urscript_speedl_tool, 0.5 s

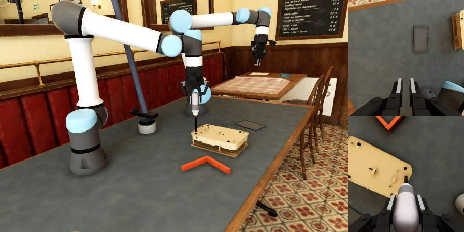R 80 273 1054, -1 100 0, -98 -1 19, 33. L 485 165 1425, -16 97 -20, -79 -25 -56, 11. Camera 1257, -2 32 95, 100 6 0

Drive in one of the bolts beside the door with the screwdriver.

speedl(in_tool([0.000, 0.000, 0.000, 0.00, 0.00, 0.00]), a=5) # right
rq_move(185) # right
speedl(in_tool([0.000, 0.000, 0.000, 0.00, 0.00, 0.00]), a=5) # left
rq_move(222) # left
